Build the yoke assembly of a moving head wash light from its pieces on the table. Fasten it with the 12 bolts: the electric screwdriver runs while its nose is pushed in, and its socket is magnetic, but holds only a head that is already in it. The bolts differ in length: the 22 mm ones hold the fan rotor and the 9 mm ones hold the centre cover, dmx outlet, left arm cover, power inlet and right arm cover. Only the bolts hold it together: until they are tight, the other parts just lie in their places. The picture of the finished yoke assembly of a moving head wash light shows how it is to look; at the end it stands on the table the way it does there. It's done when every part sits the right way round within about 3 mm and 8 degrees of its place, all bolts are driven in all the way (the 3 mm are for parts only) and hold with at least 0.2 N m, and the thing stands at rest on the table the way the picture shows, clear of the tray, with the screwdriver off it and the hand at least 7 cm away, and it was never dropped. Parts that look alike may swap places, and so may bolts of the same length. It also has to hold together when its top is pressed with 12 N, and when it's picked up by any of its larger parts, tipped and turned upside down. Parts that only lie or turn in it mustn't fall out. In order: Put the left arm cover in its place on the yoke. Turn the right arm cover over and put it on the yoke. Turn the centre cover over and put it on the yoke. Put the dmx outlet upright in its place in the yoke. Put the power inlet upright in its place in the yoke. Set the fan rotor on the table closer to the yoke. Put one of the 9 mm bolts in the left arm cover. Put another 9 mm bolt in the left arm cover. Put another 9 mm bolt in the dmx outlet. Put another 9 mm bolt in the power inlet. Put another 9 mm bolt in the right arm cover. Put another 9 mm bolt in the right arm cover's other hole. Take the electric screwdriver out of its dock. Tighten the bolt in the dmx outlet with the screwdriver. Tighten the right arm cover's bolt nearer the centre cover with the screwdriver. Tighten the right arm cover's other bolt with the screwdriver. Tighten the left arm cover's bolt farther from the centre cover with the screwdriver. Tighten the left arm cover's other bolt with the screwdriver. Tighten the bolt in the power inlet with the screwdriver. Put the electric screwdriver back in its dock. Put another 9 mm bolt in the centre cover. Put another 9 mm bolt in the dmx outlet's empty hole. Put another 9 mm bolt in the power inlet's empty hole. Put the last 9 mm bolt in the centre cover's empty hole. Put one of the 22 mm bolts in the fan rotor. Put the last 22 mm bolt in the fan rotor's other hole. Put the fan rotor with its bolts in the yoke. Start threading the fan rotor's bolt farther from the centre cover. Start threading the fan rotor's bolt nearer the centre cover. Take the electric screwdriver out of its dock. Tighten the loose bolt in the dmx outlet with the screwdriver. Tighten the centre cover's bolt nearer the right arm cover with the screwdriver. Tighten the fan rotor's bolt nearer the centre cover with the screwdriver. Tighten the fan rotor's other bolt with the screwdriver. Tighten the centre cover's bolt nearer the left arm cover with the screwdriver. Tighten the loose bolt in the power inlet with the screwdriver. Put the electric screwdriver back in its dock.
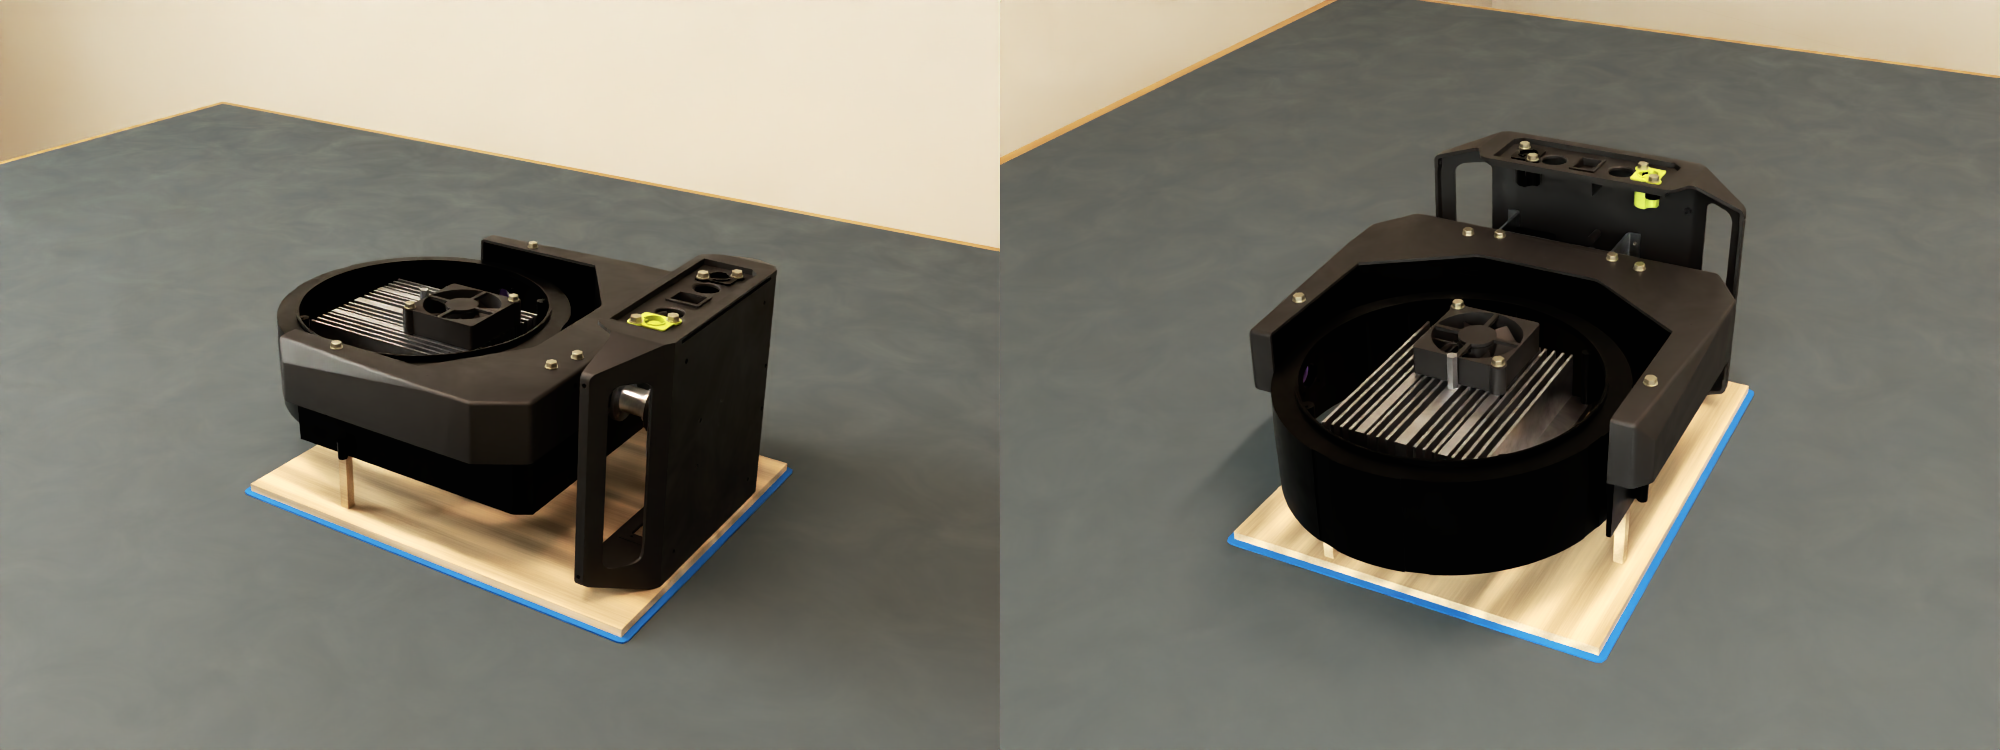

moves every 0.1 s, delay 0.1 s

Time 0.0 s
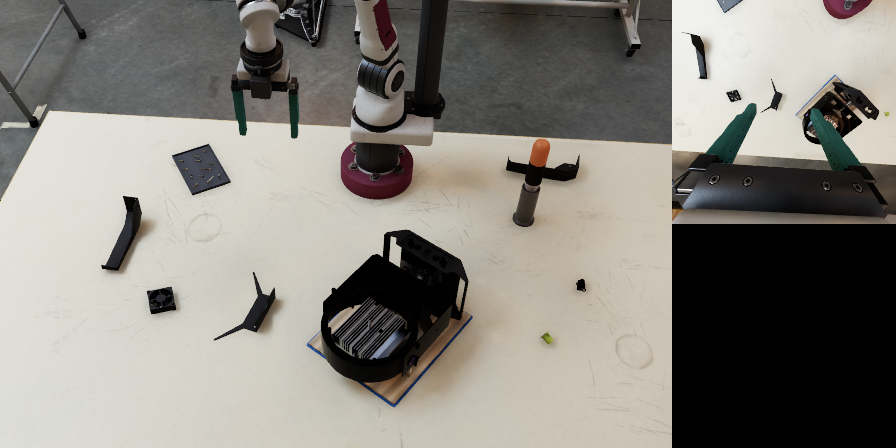C547 R472720511499600500599501490080

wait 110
R499500500
R494502502500503501500
R488505505500507503500
R479513509499513504500
R470523512499517506460
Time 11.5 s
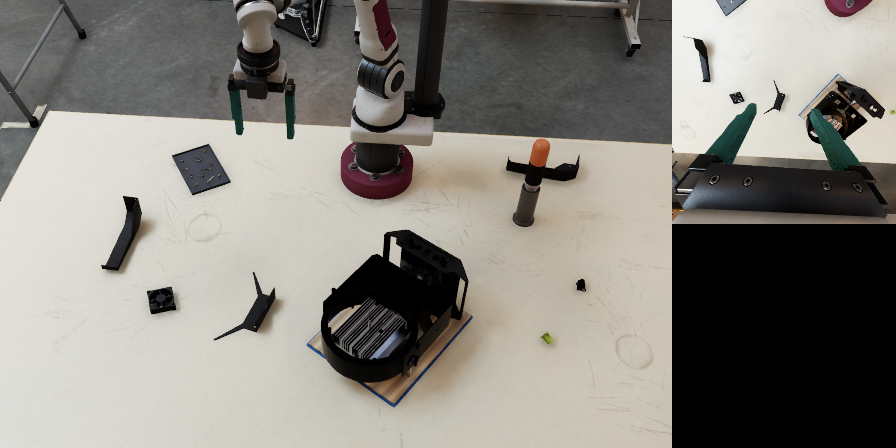C547 R469721512498600500599502485080

R465530514499519507460
R464533515499521508460
R464534515498522509460
R463535515497522509468
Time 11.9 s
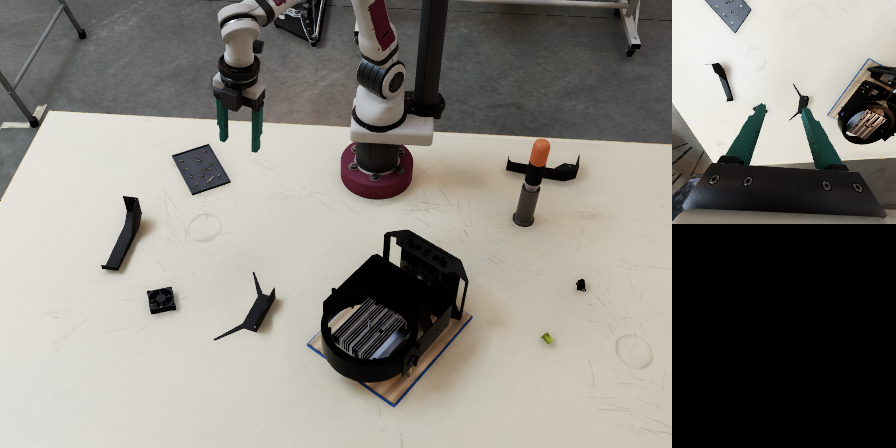C547 R457731517490600500592509462053

R462535516497521509500
R462534516497521509500
R462533517497522509500
R463533517496522509500
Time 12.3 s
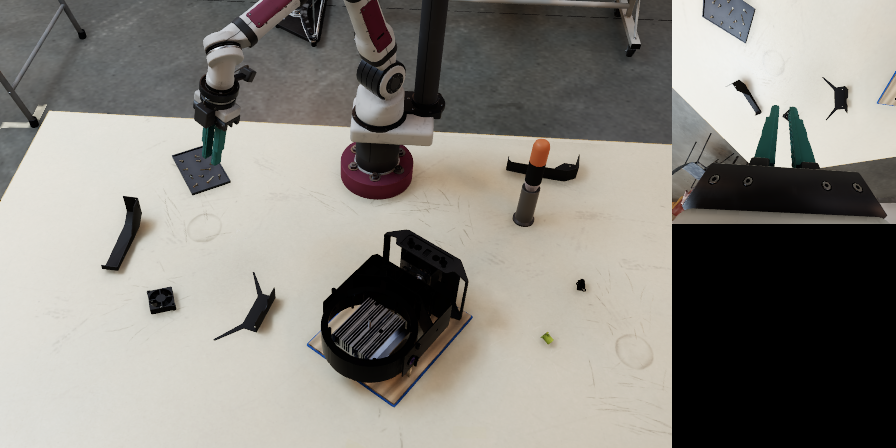C547 R440748524478597501571517432013

R463533518496521509500
R462532518496521509500
R461532518495521510500
R461531518494521510500
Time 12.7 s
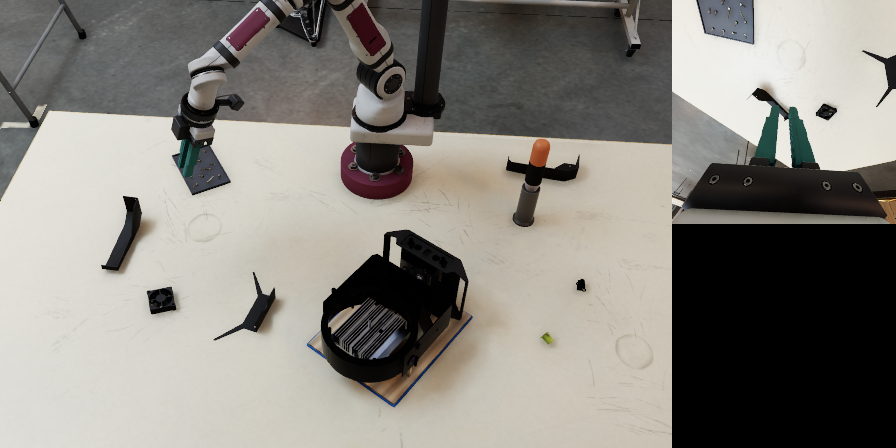C547 R424762531468595505545519413013

R462531519494520510500
R463531519493520510500
R463532519492520510500
R464533519491520509500
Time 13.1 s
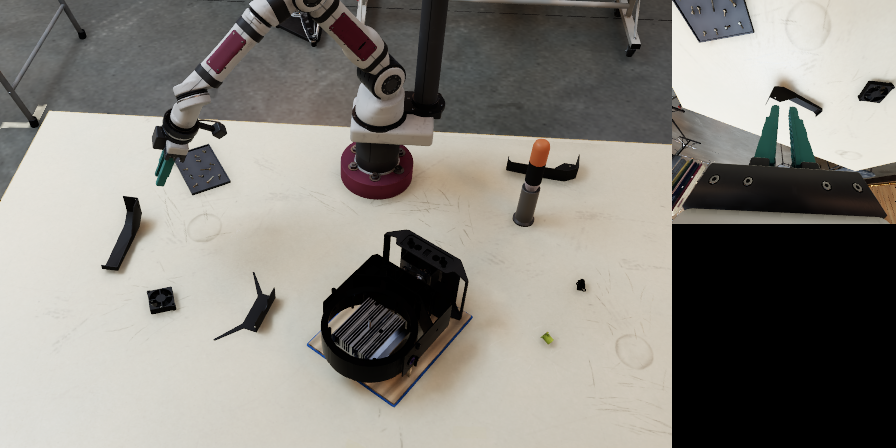C547 R407776538458590507514515402013

R468532517491518508500
R472530514491515507500
R479523509494509504500
R486516504497504502500
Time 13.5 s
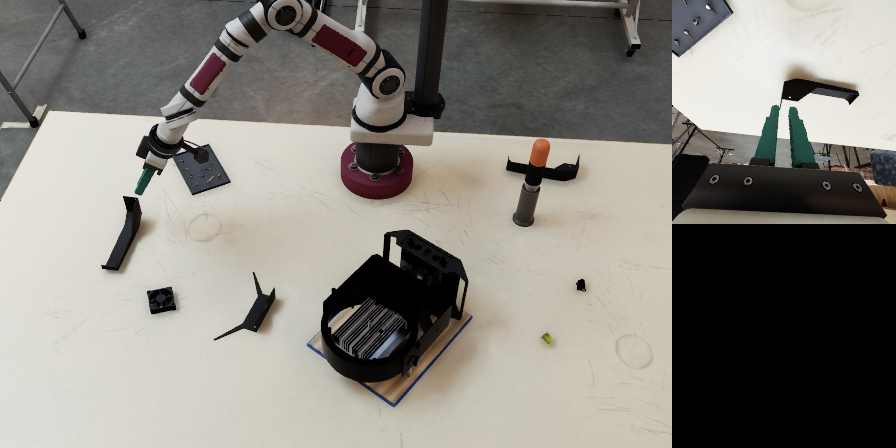C547 R394790545451587508487502401013

R493509501
hold
hold
hold
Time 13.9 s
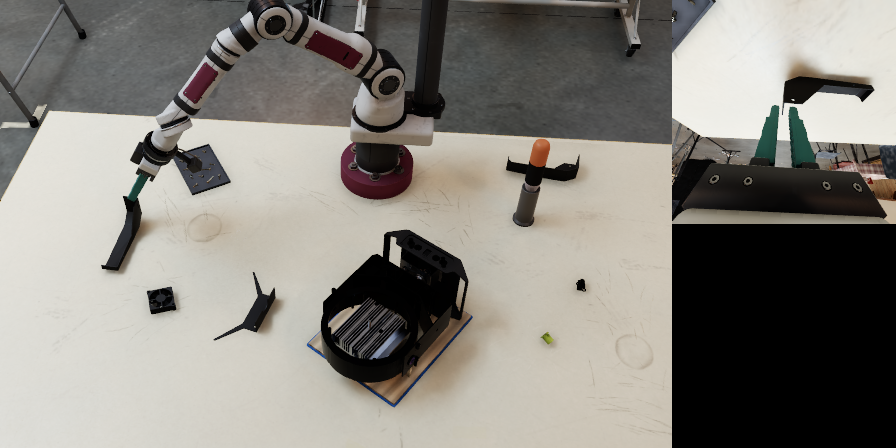C547 R390794546450586508483499401013

hold
hold
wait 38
R497505501
R494510502
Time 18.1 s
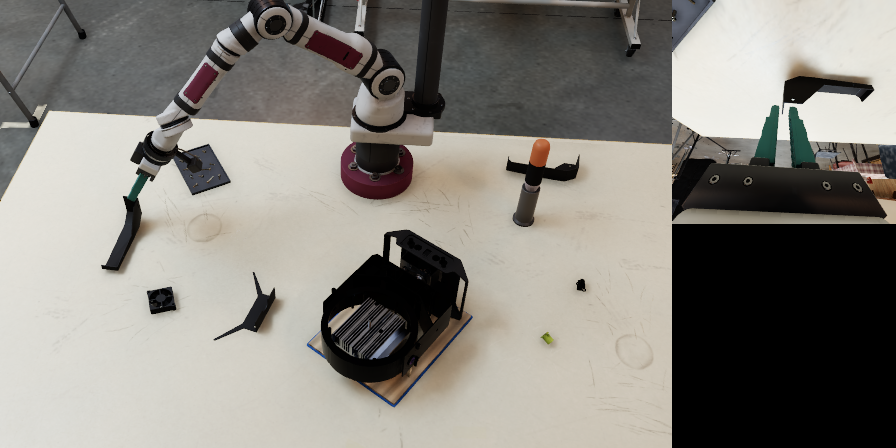C547 R390794546450586508484499401013

R492511502
R492511502
R494509501
R496506500
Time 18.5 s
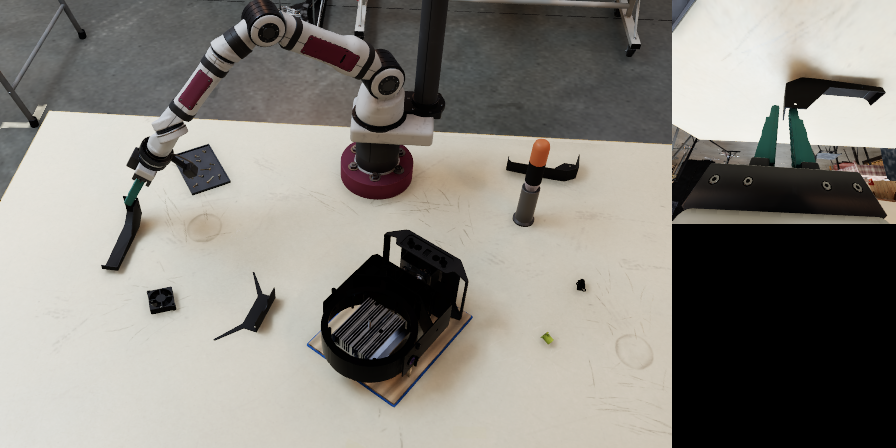C547 R387799547450586508483499401013

R498503500
hold
hold
hold
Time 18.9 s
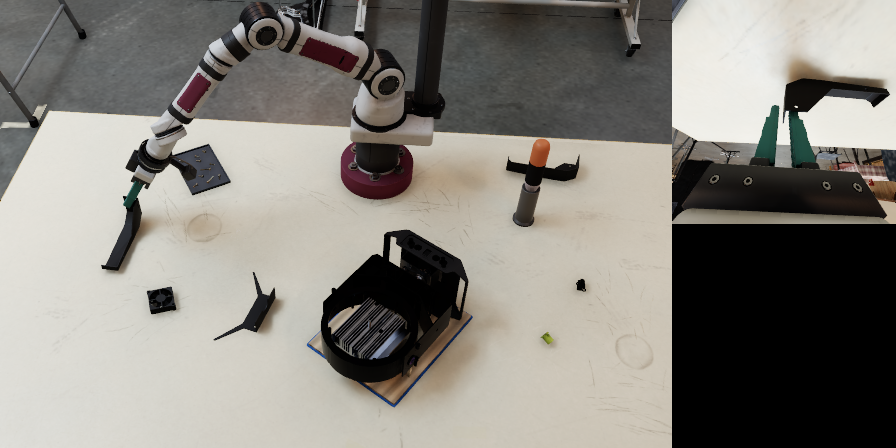C547 R386801547450586508484499401013

R499500499501500500486
hold
R500500500
hold
hold
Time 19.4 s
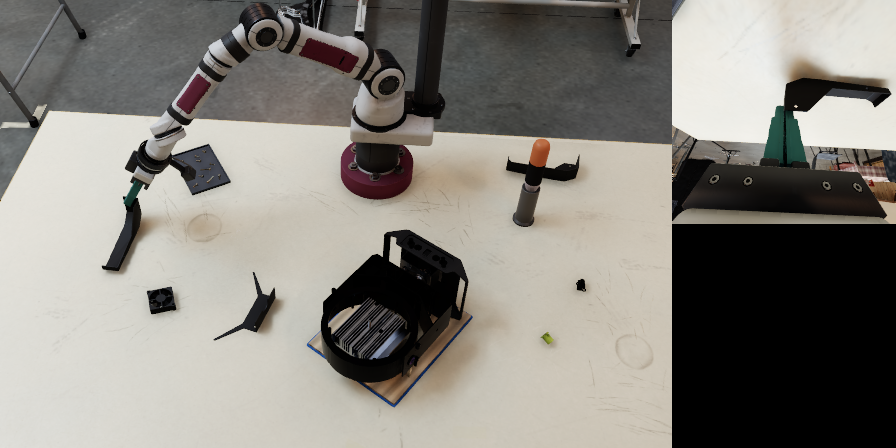C547 R386801547450586508484500401001

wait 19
R500495500
R500489500
R507484501498502497500
R516483501496505491500
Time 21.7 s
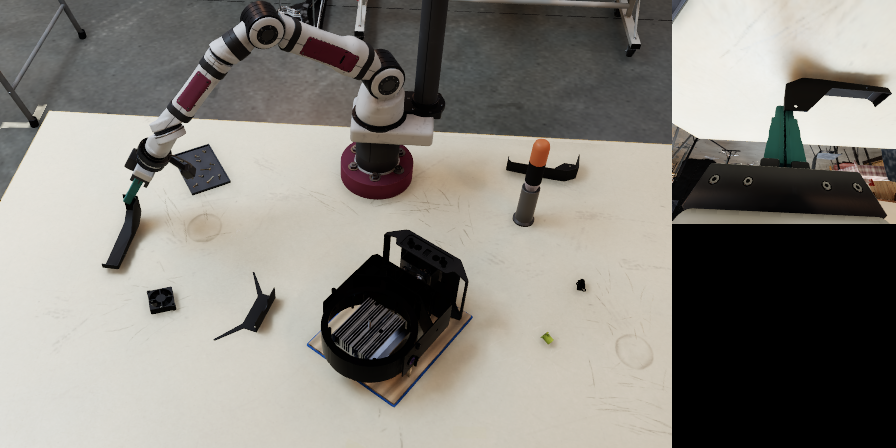C547 R386798547450586508484500401001

R526488501494508485500
R534494501490510480500
R538498501488510477500
R539502500487508475500
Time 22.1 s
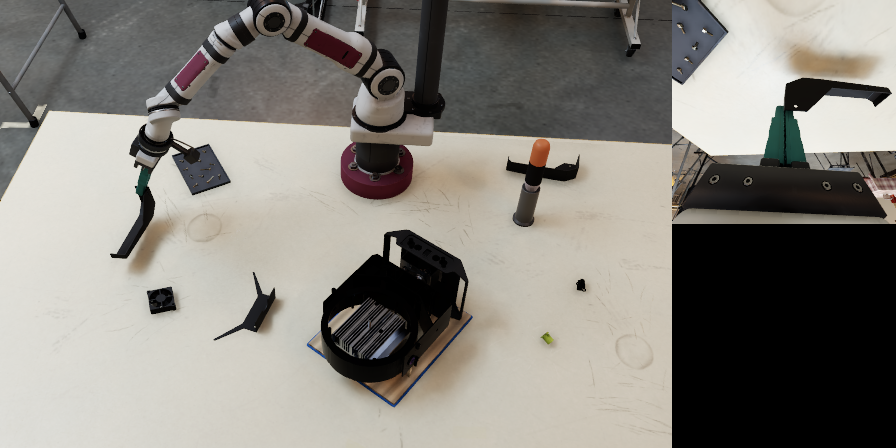C547 R395793548467594505473495404001

R539504500486507475500
R539505500486507475500
R539507500486507475500
R539508501487507475500
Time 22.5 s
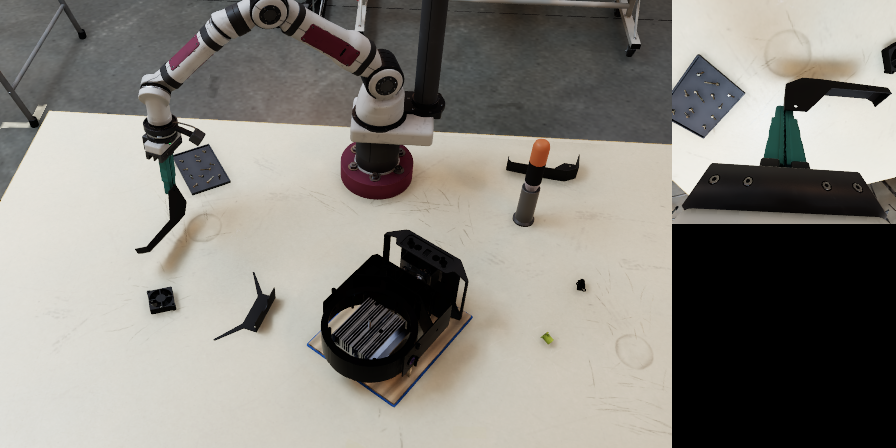C547 R409794548497599490461490409001

R538508501487507475500
R538509501486507475500
R537509500486508475500
R536509500487508475500
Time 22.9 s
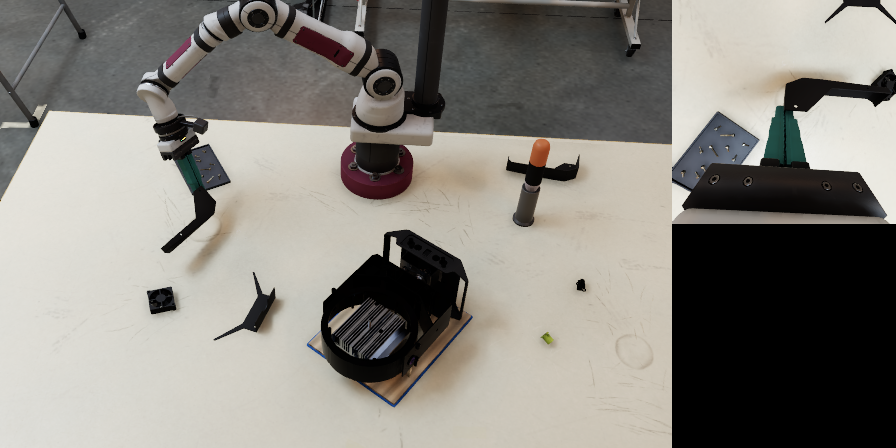C547 R426797549533589468446489416001

R535509500487508475500
R533509500488508475500
R528512500489508478500
R522515500492506483500
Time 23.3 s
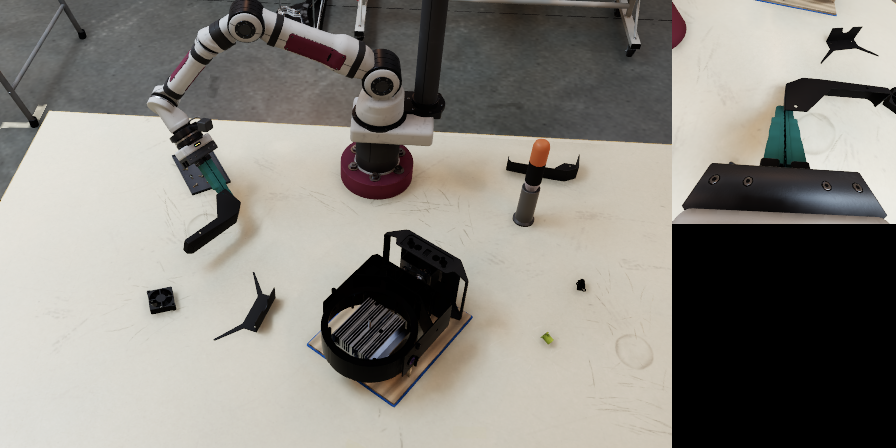C547 R439801550553569450435495424001

R514517501495504490500
R506517501498501496500
R501514500500500499500
R500509500
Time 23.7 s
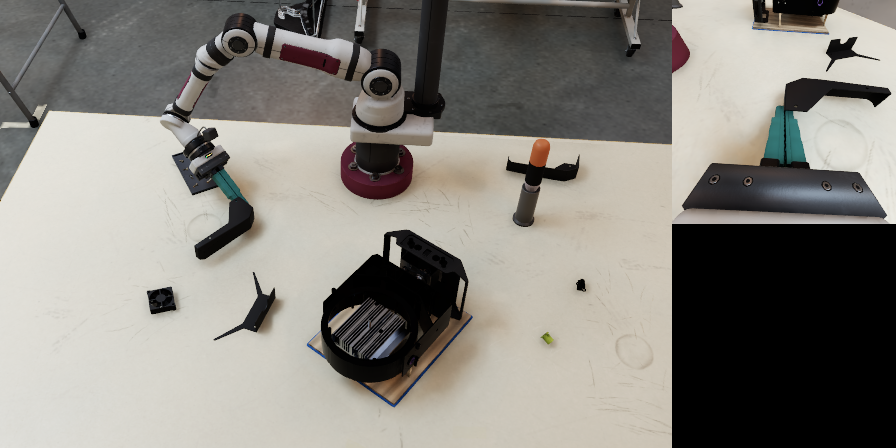C547 R447809550562550439429502429001

R499505500
hold
hold
R500501500
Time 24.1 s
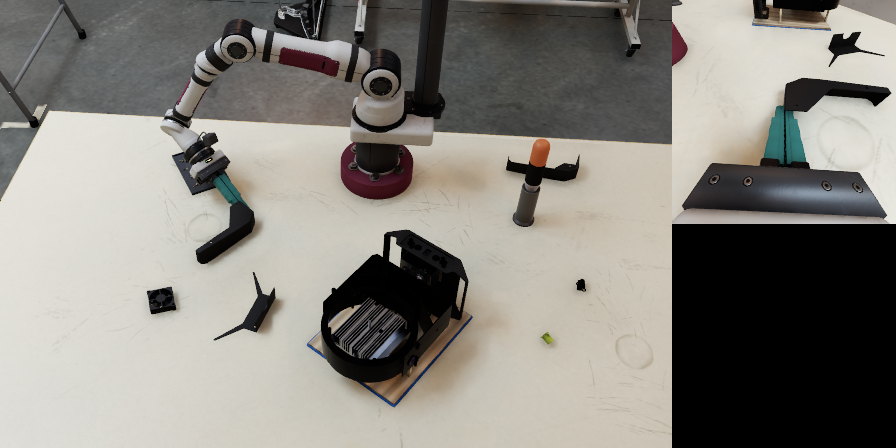C547 R447811550562550440429502429001

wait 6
R500501500500500501514
R500501500500500501506
R500501500501500500513
hold
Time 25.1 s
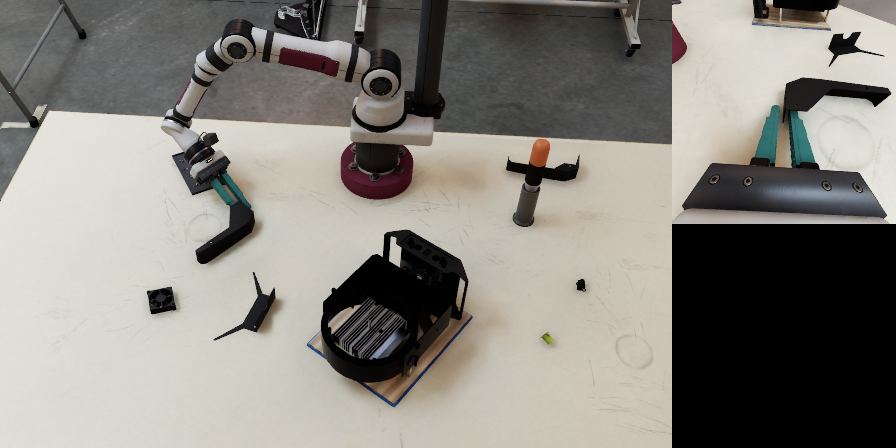C547 R447811550562550439429502429013

hold
hold
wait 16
R498499501
R494496505
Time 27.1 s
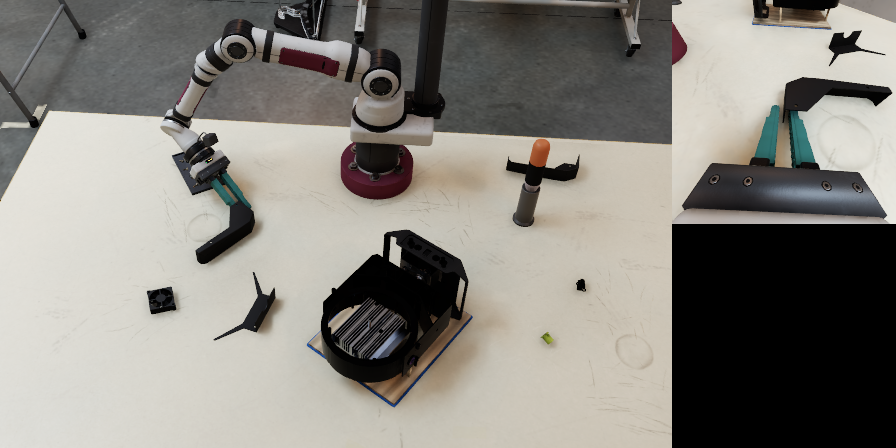C547 R447811550562550440429503429013

R490492510500500501500
R488489512
R487487511500496504500
R489483506501487511500
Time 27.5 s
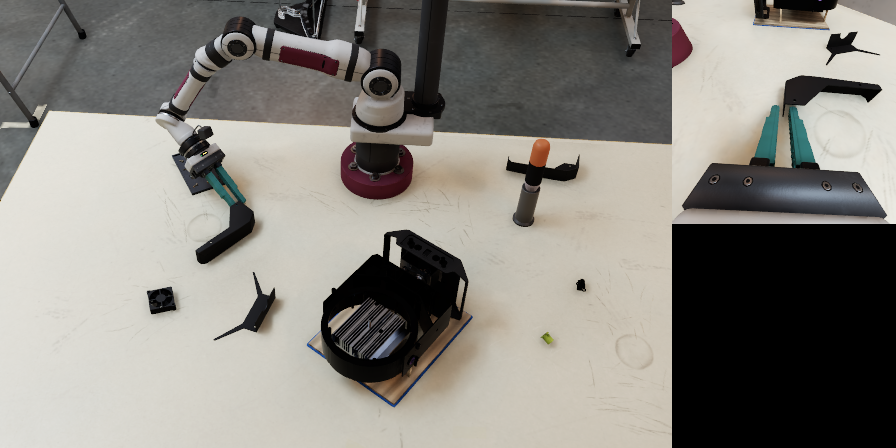C547 R443808553562551440429502429013

R492481500503479517540
R496483496503475519540
R499486493503473518540
R501490490503471517540
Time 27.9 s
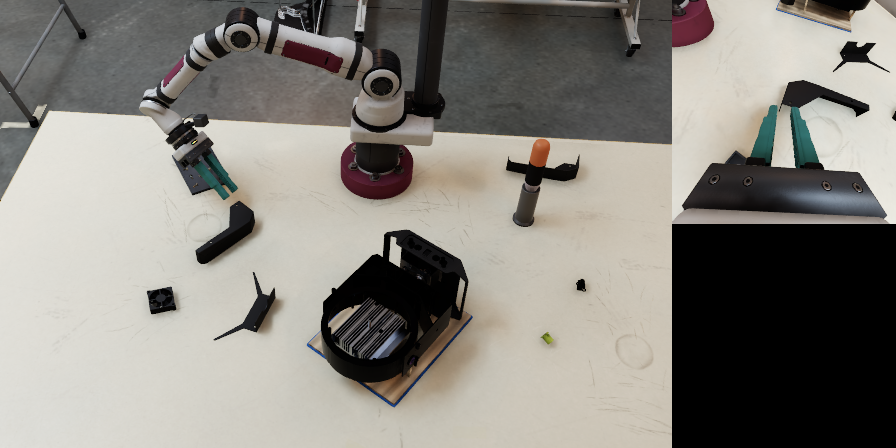C547 R440801554563564455447493416019

R503493489502471516534
R505495489502470515500
R505497490502469514500
R505498489502469513500
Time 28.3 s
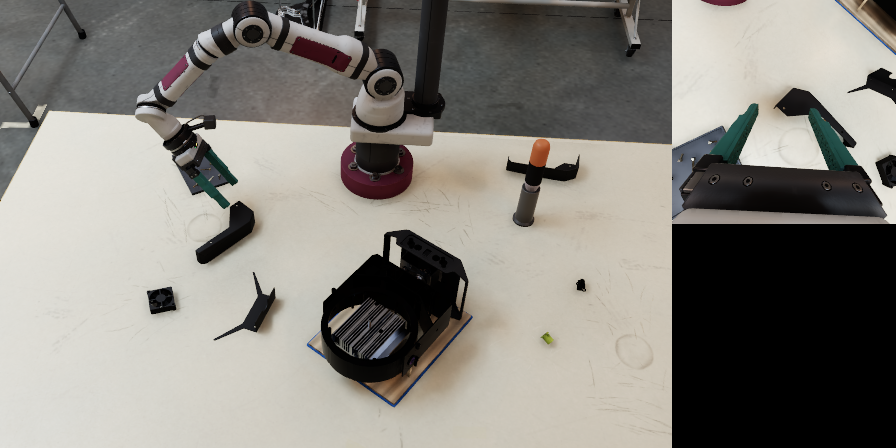C547 R441797550557580483488487402074

R506499488502468512500
R505500488502468511500
R504501488501469510500
R504502488501470510500
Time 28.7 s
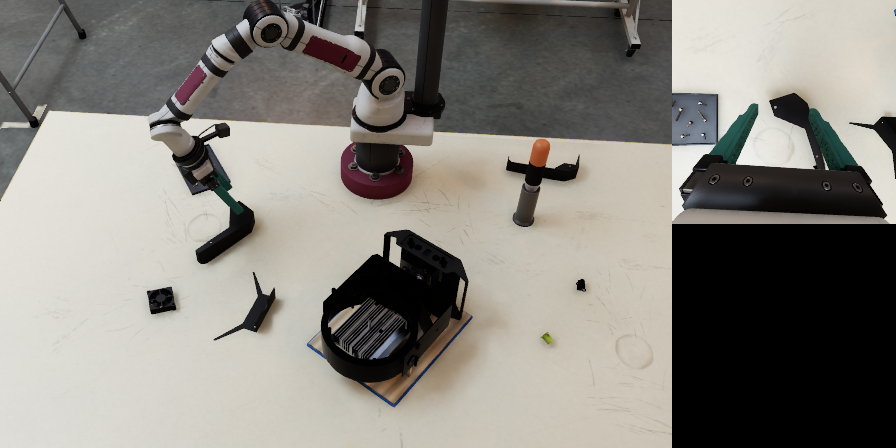C547 R445797544540591512542493410074

R504505490501476508500
R504509496500487504500
R504510501
R502507502
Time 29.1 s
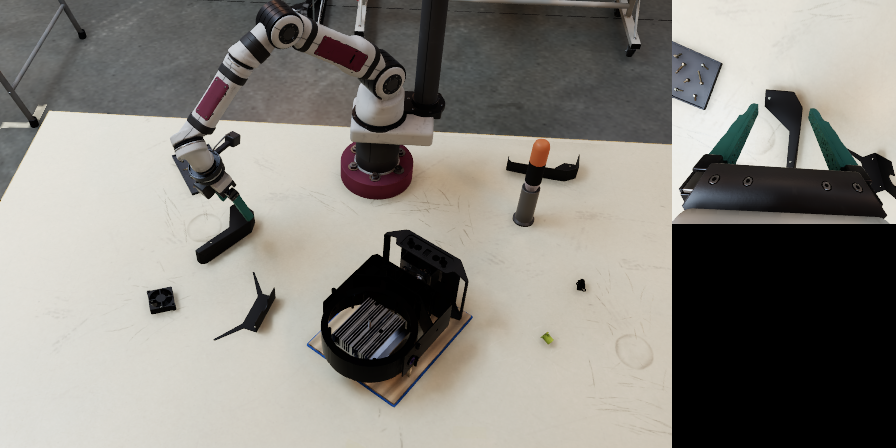C547 R447799540524594524571500429074

R500503501500501500500
R500500500
hold
R500500500
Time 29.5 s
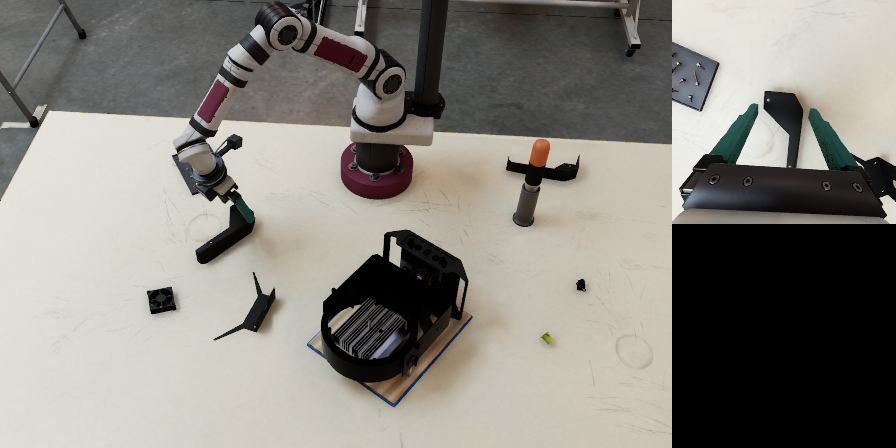C547 R447801541524594524570500429074

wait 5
R501505501
R502510503
R502510503
R502507502
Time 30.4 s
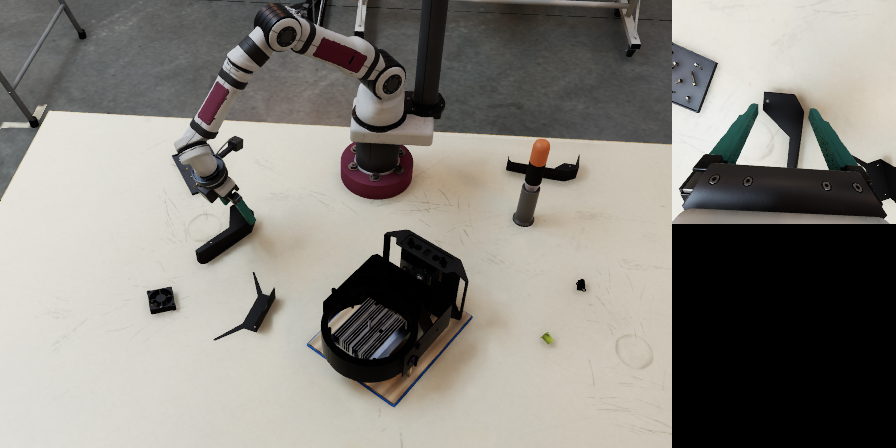C547 R448803541524594524570500429074

hold
hold
R500500500
R500501500500500500460
R500501500500500500460
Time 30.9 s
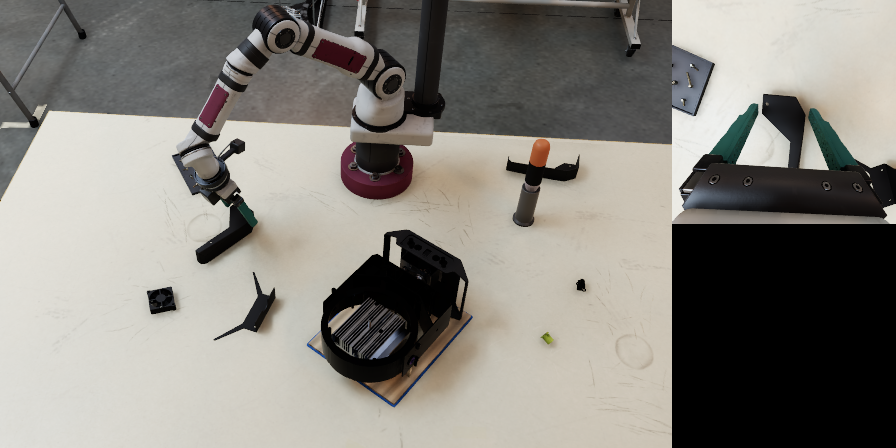C547 R448805542524594524570500429074

R500500500500500500460
hold
R500500500500500500490
R500500500500500500490
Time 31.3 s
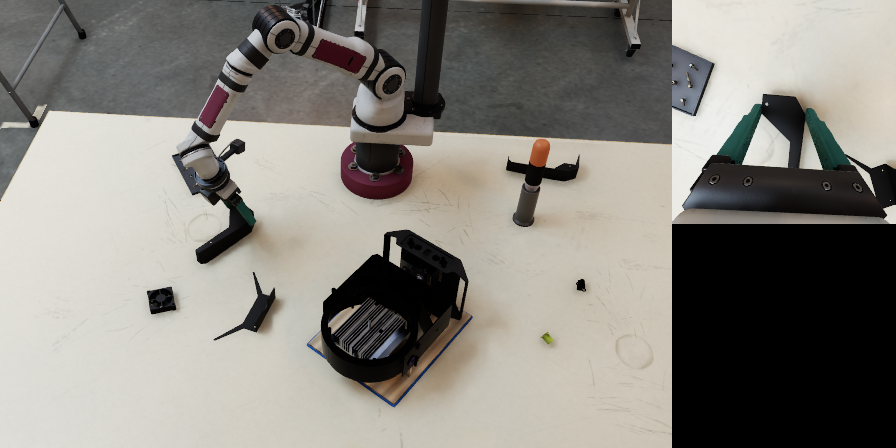C547 R448805542524594524570500429064

R500500500500500500490
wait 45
R500495500
R500488500
R505481496
R511477488500500500500
R519475479
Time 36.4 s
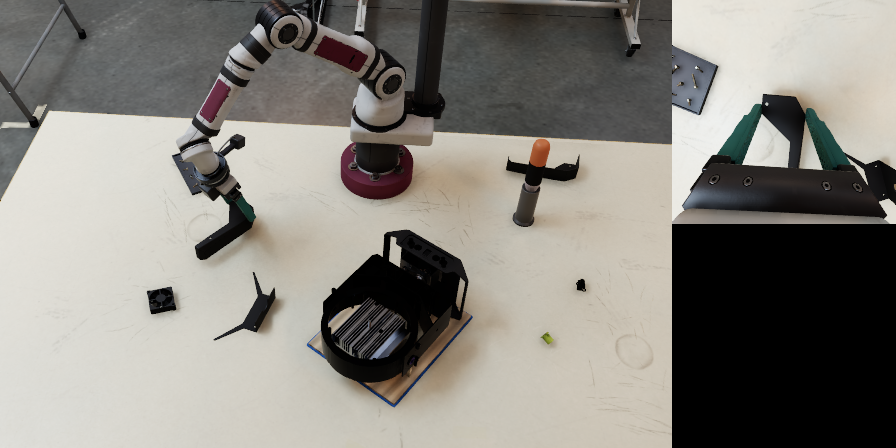C547 R449800541523594524570500429064

R527474472499499500500
R533474469
R536475468
R538477468499500498500
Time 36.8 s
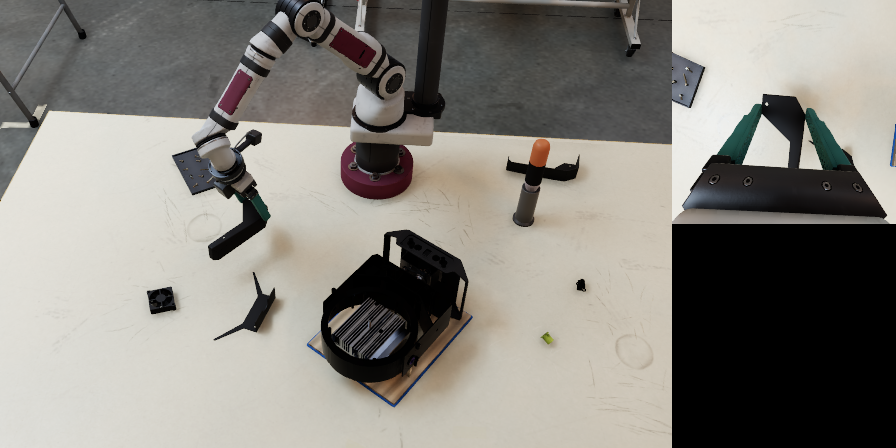C547 R459789531521595523571501430064

R539478469
R539479469
R540480468500500498500
R541481468500499498500
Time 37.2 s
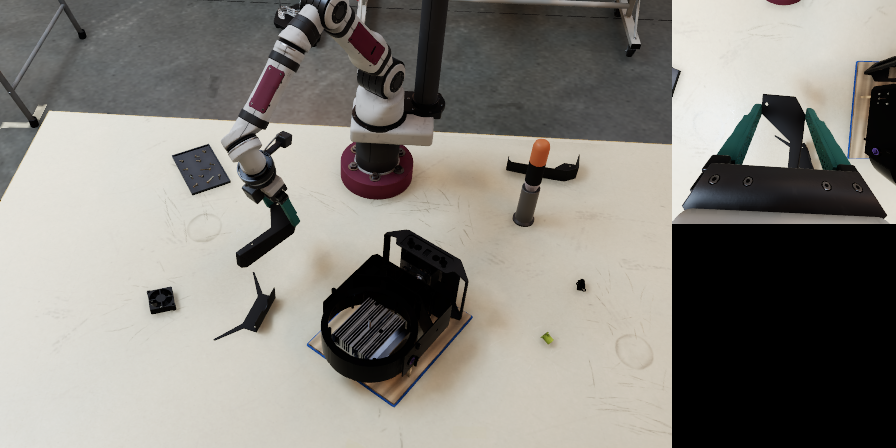C547 R476780518522595523571501430064

R542483468
R541485468
R540486467500500499500
R540488465500499499500
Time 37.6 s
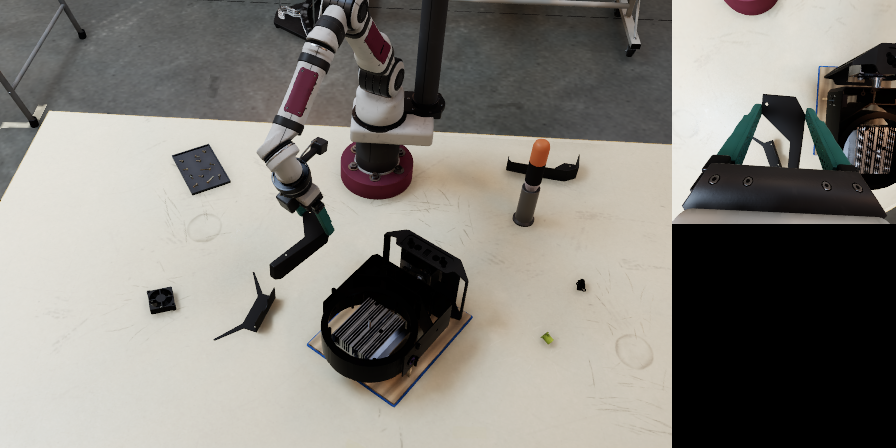C547 R493772504522595524572501431064

R541490465500499499500
R541493465500499500500
R541496465
R542498465499500500500
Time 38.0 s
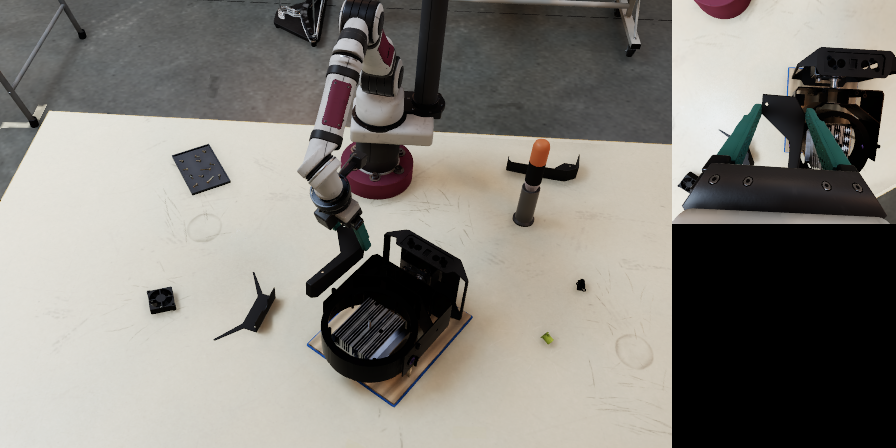C547 R510768490521594526574502432064

R543500467498500500500
R544503469497499500500
R545505470497499500500
R546506473497499500500
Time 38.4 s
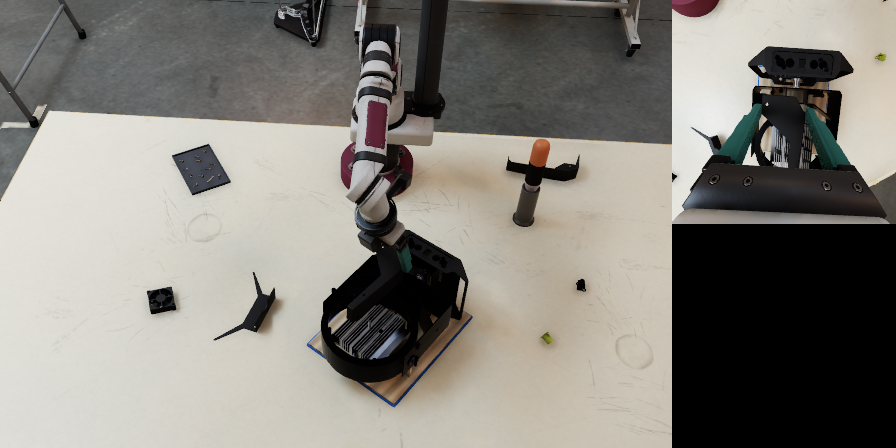C547 R529768476519595525575503433064

R546508477497499500500
R538511482497499499500
R526513488
R514514494
